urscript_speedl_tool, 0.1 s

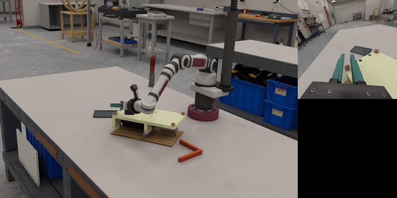R -138 562 1546, -63 27 73, 78 22 58, 18. Camera 699, 1 32 95, 100 -4 0

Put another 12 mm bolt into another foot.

speedl(in_tool([0.013, 0.010, 0.039, -0.28, -0.12, 0.62]), a=5)
rq_move(218)
